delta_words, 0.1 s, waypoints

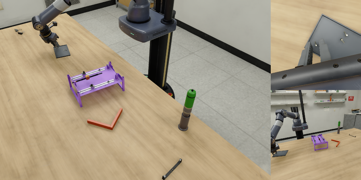R -550 810 1358, 17 91 38, 92 -1 -39, 18. Base. Camera 842, 1 67 74, 100 -1 0

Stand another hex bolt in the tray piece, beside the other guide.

R down 2 away 2 ccw 1 B500500500
